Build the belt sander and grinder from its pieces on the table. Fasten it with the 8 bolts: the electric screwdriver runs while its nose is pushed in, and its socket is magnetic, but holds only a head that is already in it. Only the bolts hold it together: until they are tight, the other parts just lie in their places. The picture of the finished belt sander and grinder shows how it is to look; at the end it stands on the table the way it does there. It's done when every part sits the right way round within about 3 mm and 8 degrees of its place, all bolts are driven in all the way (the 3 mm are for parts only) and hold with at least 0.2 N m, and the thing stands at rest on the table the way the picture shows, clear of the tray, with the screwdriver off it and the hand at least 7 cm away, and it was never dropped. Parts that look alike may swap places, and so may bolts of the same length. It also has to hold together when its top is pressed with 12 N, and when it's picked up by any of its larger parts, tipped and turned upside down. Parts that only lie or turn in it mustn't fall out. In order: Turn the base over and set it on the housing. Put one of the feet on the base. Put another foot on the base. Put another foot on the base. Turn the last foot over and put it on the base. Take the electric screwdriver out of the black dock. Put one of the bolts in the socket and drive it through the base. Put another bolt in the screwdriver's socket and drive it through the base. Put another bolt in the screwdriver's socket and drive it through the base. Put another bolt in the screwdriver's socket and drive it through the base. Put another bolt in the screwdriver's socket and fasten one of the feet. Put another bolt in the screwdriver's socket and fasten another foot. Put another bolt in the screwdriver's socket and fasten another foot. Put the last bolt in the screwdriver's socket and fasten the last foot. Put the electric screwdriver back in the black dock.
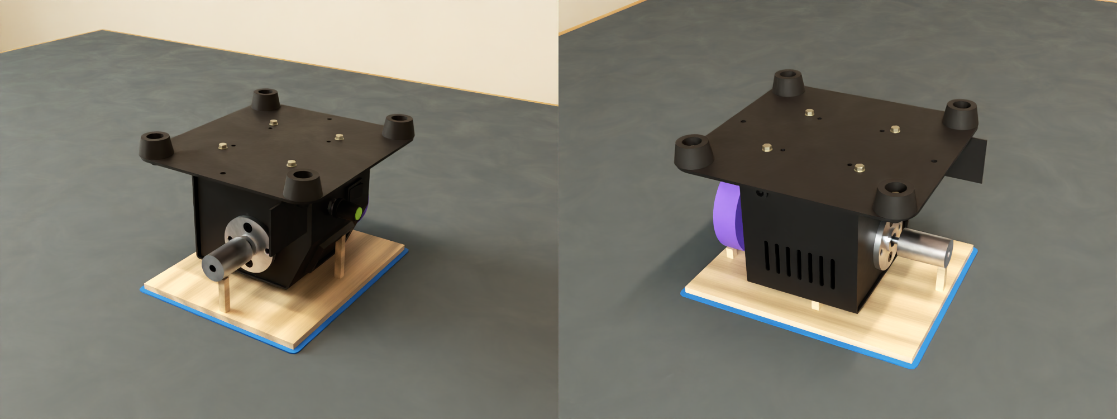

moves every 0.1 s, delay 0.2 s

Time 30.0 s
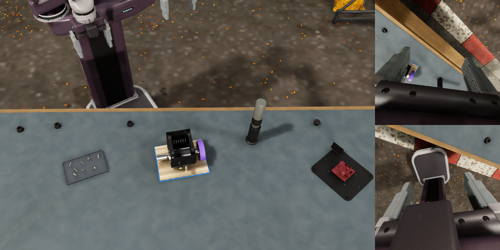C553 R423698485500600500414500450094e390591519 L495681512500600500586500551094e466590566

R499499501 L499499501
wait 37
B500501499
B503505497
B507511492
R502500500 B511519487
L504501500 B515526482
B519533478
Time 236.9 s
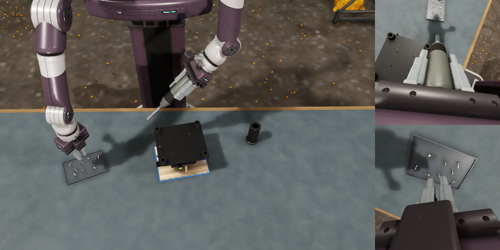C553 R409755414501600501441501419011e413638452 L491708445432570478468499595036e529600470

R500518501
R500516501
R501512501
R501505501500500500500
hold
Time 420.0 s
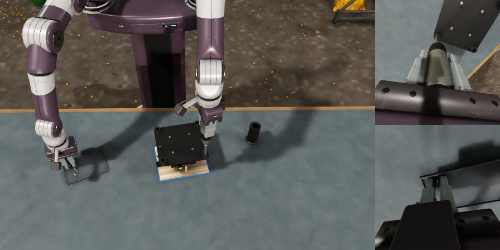C553 R396770415501600500595499532013e404652448 L516708408500600498468502595035e516606463

hold
R501499500
R501499500
hold
hold
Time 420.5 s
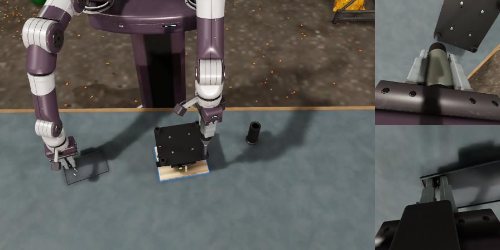C553 R396771415500600500595499532013e404653448 L516708408500600498468502595035e516606463

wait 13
R500500500
R500500500500499501487
hold
R501500501500500500500 L501504501
hold
R500500500
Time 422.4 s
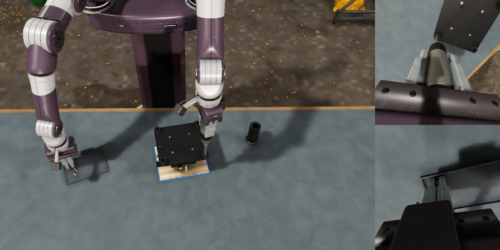C553 R396771414500600500595500533006e404653448 L516708408500600498468502595035e516606463

R500500498
R500499496
R500499495499500500500
R499500496
R499499496
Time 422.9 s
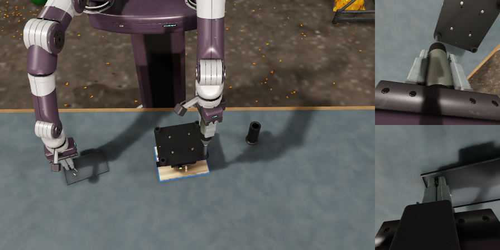C553 R396771413500600500595500533006e404653448 L516708408500600498468502595035e516606462

R500499497
R500499499
R500499500500500500514
R500499501500500500504
hold
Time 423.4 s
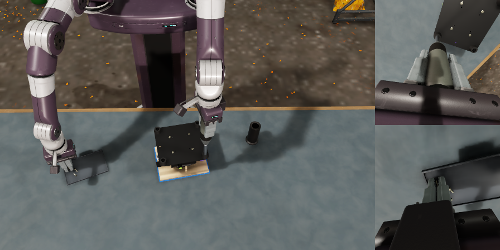C553 R395771411500600500595500533006e404654448 L516708408500600498468502595035e516606462

hold
R500499501
R500499504
R500500505
R499500506
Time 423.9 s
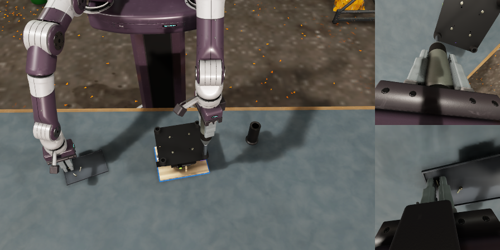C553 R395771412500600500595500533010e404654448 L516708408500600498468502595035e516606462

R499500506
R499500506
R499500506
hold
hold
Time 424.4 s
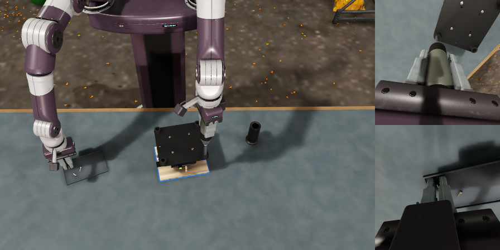C553 R394771414500600500595500533010e403653449 L516708408500600498468502595035e516606462

hold
R501500501500500500490
hold
hold
hold
hold
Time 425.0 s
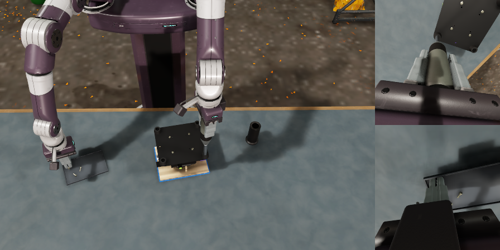C553 R394771415500600500595500533001e402653449 L516708408500600498468502595035e516606462

hold
hold
hold
hold
hold
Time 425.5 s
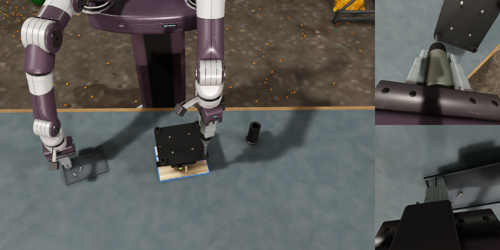C553 R394771415500600500595500533001e403653449 L516708408500600498468502595035e516606462

hold
hold
hold
hold
hold
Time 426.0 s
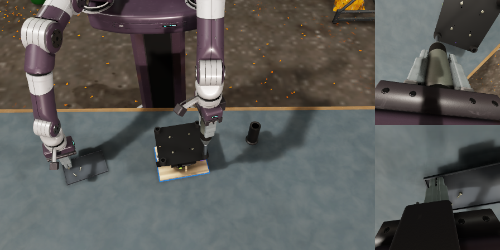C553 R394771415500600500595500533001e403653449 L516708408500600498468502595035e516606462

hold
R500495500
R501485500
R508477502499495498500
R521475506498485493500
R532478510498477489500
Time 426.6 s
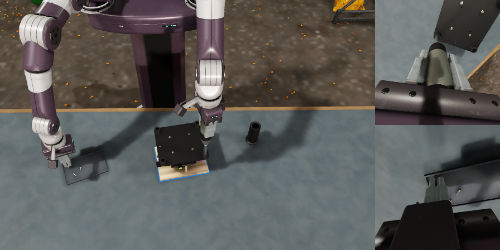C553 R395767415501600499594500533002e403650449 L516708408500600498468502595035e516606462

R538481512497473487500
R539484513495472486500
R539486512493472486500
R540486512492473486500
R539486512490473486500
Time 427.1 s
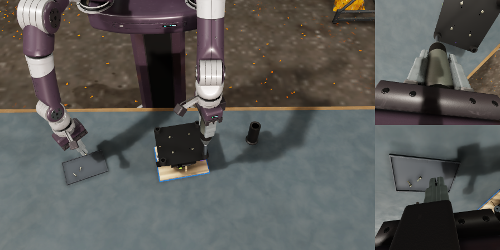C553 R412756420521598497569487572002e406637450 L516708408500600498468502595035e516606462

R539486512489473486500
R540485513488474486500
R539485514486475486500
R538485513485476487500
R535486511486478488500
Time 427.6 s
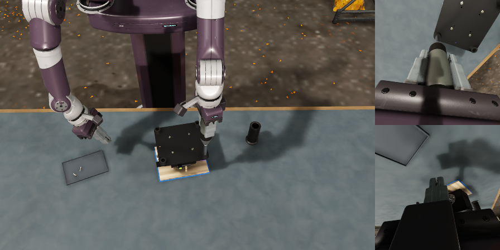C553 R433749427546589495523494597002e410633453 L516708408500600498468502595035e516606462

R529488510487482490500
R523490509489486492500
R517492507492490494500
R511494504495494496500
R505497503498497498500
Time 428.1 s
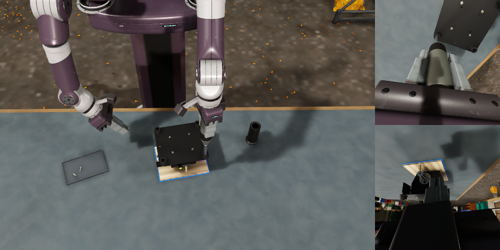C553 R449743432562578494490516598002e414631455 L516708408500600498468502595035e516606462

R501499501
hold
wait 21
L500502502
L500498502
L501497502
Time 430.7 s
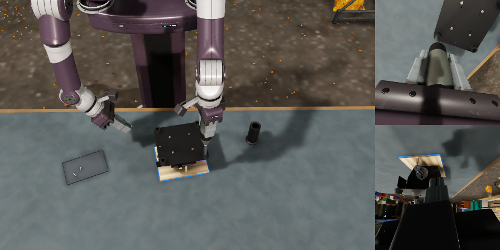C553 R451742433565576494487519597002e415631455 L516708408500600498468502595035e516606462

L501499502
hold
hold
hold
hold
hold
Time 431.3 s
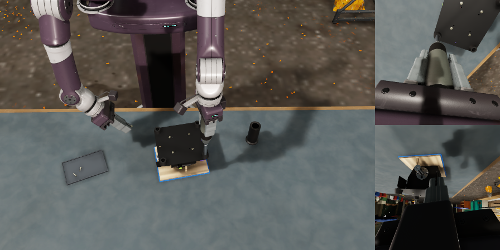C553 R451742433565576494487519597002e415631455 L516707408500600498468502595035e516605463

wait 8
L500502501
hold
hold
L501502502
hold
L500502501
hold
